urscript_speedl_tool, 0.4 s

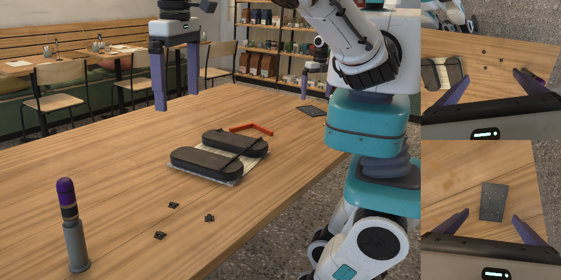R 510 478 1629, 0 100 -1, 94 0 33, 128. L -71 224 754, 0 100 0, -44 0 -90, 128. Base. Camera 565, 0 40 92, 100 0 0

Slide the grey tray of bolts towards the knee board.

speedl(in_tool([0.011, 0.015, 0.057, -0.01, 0.01, -0.01]), a=5) # right
rq_move(0) # right
speedl(in_tool([0.000, 0.000, 0.000, 0.00, 0.00, 0.00]), a=5) # left
rq_move(0) # left
set_base([0.000, 0.000, 0.000])
